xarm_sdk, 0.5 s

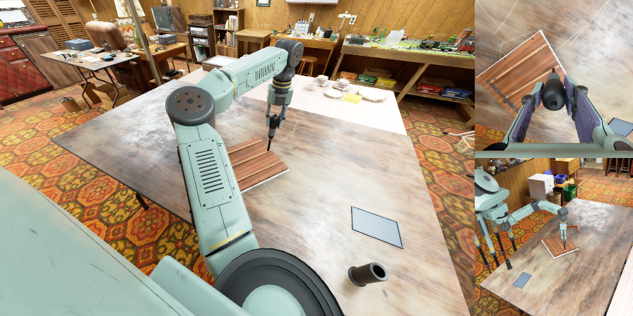R 788 167 957, 0 0 -100, 42 -91 0, 36. Base. Head 28 47. Camera 225 37 1338, 60 32 -73, 47 -88 0
arm.set_servo_cartesian([788.0, 167.0, 957.0, 179.9, 0.0, 24.6])
arm.set_gripper_position(253)
base.move(0.0, 0.0, 0.0)
head.move(28.2, 47.1)

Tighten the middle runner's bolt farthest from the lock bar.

arm.set_servo_cartesian([788.9, 167.5, 952.0, 179.8, 0.1, 24.5])
arm.set_gripper_position(0)
base.move(0.0, 0.1, 0.0)
head.move(28.3, 47.1)
